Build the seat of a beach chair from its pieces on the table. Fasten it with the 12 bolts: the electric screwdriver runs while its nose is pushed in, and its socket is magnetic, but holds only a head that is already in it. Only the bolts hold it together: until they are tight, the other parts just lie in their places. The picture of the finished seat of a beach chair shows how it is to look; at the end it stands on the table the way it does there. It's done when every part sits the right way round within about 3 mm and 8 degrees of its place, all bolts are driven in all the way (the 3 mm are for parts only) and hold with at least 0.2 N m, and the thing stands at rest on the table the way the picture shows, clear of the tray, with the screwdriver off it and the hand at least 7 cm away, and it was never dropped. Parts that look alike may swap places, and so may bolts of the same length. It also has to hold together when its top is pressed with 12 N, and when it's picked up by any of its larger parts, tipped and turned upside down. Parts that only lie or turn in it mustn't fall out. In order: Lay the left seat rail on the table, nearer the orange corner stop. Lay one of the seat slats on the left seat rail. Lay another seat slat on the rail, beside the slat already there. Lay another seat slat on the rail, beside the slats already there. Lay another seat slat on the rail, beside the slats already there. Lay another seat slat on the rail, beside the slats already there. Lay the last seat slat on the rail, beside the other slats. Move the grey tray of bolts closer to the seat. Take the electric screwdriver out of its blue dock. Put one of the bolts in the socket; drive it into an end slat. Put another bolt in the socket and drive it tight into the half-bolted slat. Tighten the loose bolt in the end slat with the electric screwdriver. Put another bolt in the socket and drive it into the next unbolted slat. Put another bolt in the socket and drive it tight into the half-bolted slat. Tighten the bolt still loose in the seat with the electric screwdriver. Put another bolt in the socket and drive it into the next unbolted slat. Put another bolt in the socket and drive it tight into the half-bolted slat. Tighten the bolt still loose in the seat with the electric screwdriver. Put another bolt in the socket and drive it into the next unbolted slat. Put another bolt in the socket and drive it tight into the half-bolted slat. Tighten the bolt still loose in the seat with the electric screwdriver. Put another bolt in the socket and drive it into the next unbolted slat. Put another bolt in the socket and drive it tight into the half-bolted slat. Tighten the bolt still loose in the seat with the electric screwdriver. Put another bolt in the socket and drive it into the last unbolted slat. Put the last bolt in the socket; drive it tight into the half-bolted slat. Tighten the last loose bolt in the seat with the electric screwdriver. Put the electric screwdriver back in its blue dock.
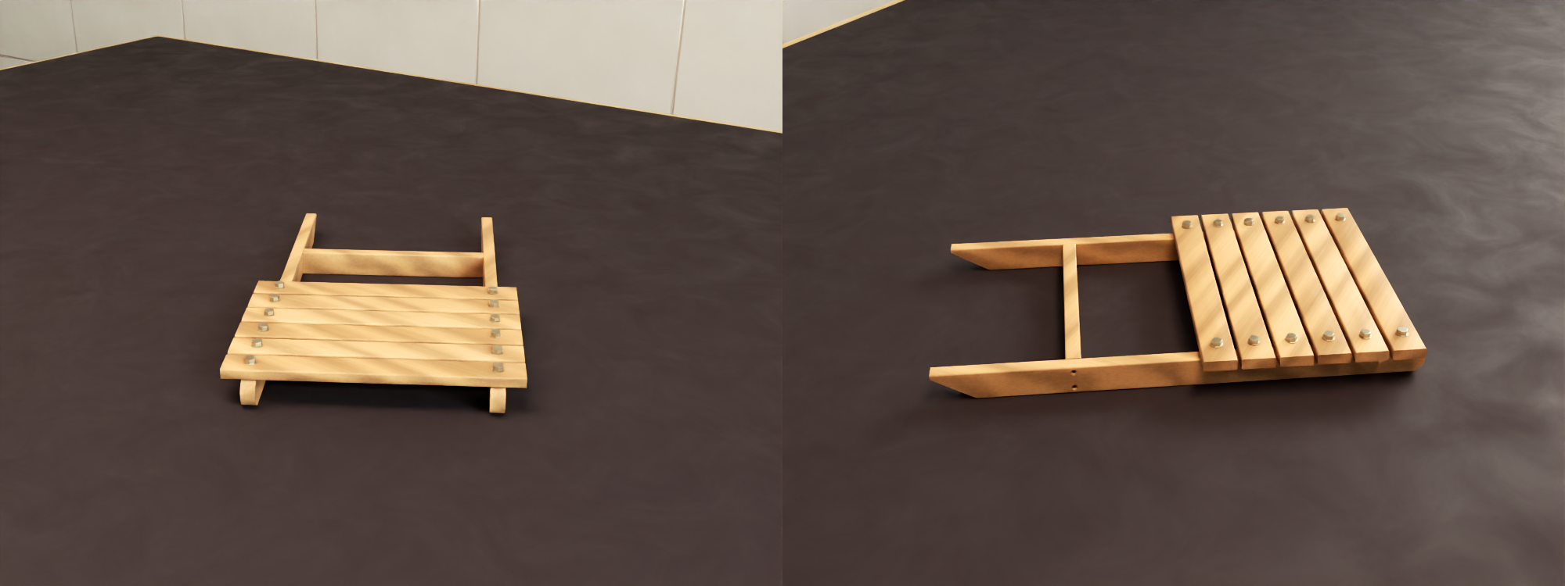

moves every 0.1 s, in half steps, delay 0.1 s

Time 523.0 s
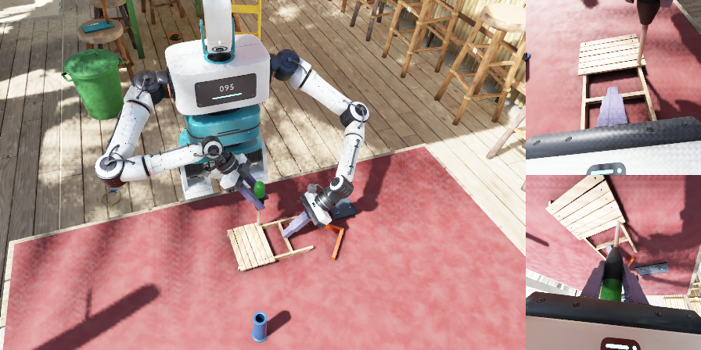C546 R504756469561577481530500595035e390711462 L521787458432569476468501595000e585721545

hold
hold
hold
hold
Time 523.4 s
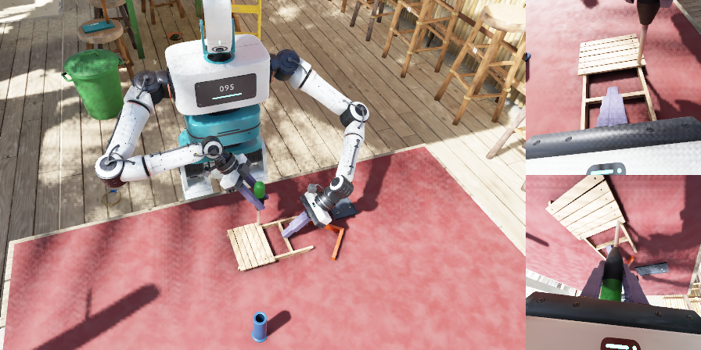C546 R504756469561577481530500595035e390711462 L521787458432569476468501595000e585721545

hold
hold
hold
hold
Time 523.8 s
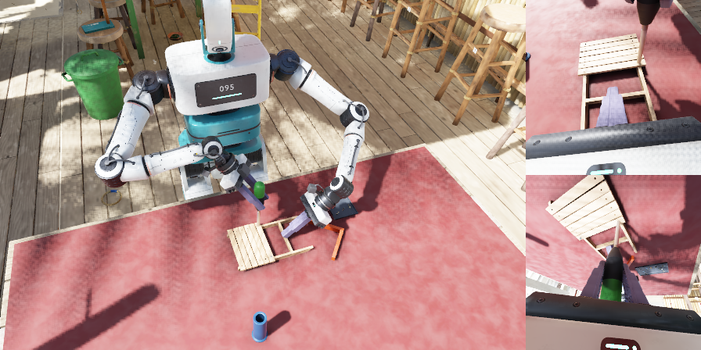C546 R504756469561577481530500595035e390711462 L521787458432569476468501595000e585721545

hold
hold
hold
R501510497
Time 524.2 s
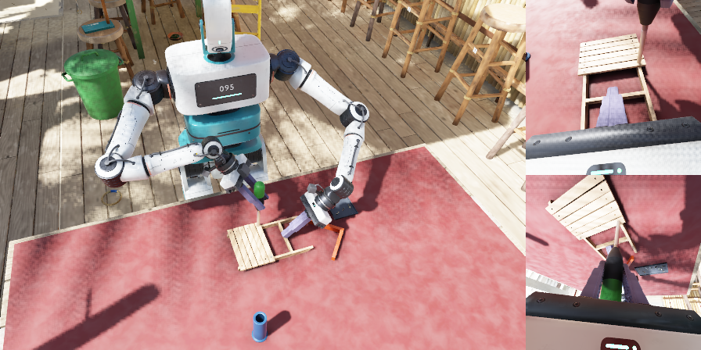C546 R504756469561577481529500596035e390711462 L521787458432569476468501595000e585721545

hold
hold
hold
hold
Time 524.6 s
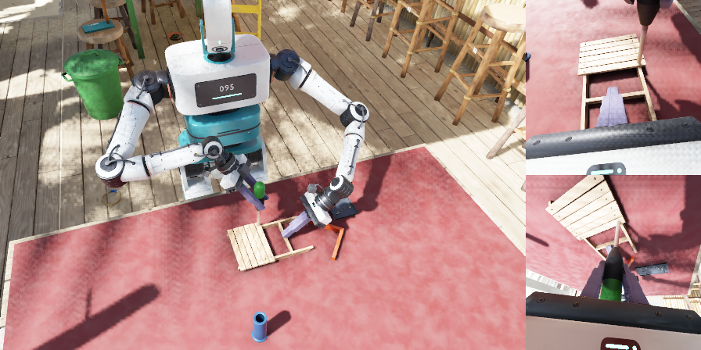C546 R504756469561577481530500595035e390711462 L521787458432569476468501595000e585721545

hold
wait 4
R499506498
R499502498
R501500497
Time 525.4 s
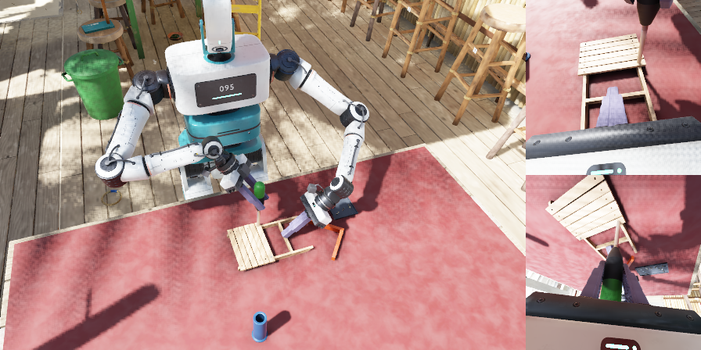C546 R504756469561577481530500595035e390711462 L521787458432569476468501595000e585721545

R502500499
R500500500
hold
hold
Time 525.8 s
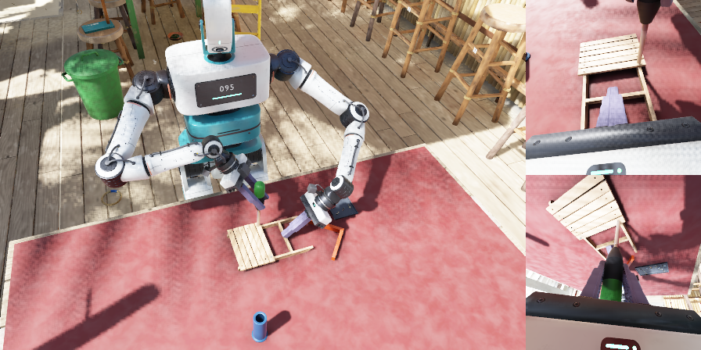C546 R504755469560577481530500595035e390711461 L521787458432569476468501595000e585721545

hold
hold
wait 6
R502496499
R501492497
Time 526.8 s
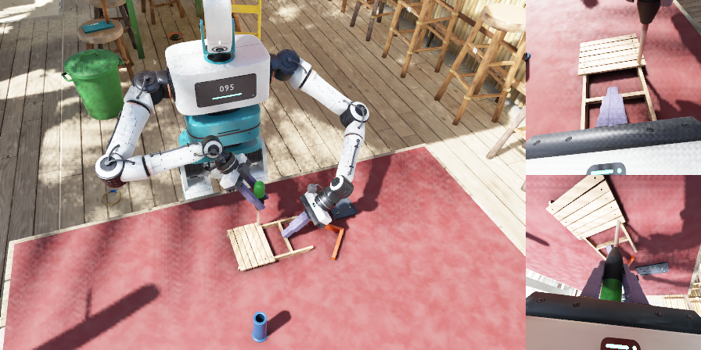C546 R504755469561577480530500595035e390711462 L521787458432569477468501595000e585721545

R498482488
R492472473
R490478448
R494484428
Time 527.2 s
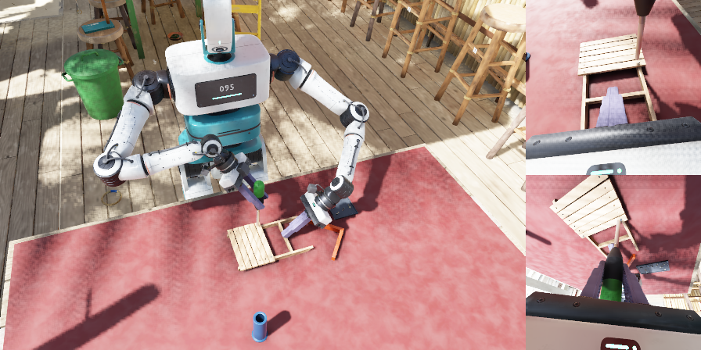C546 R503752466560577481530500595035e389708461 L521787458432569476468501595000e585721545

R506492415e494480497
R517496411
R527500421
R535502435
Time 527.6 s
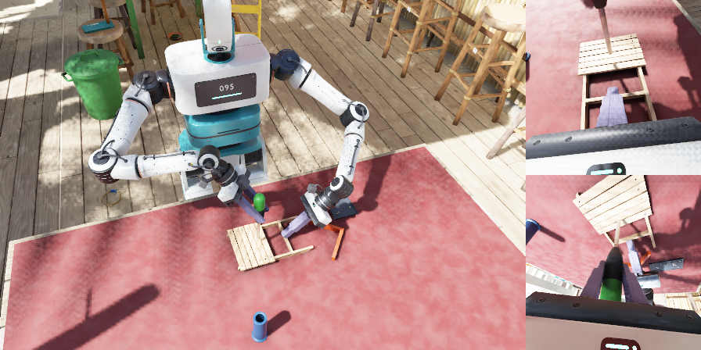C546 R504750449560578481530500595035e388704460 L521787458432569477468501595000e585721544

R537504450
R536506462
R528504476
R517504486
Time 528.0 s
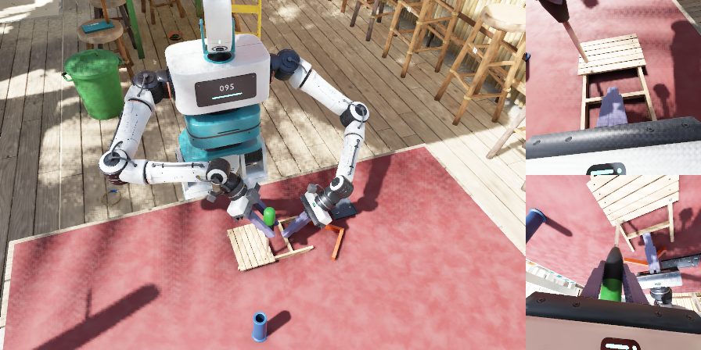C546 R512751437560578481530500595035e397704459 L521787458432569477468501595000e585721544

R510502492
hold
hold
hold
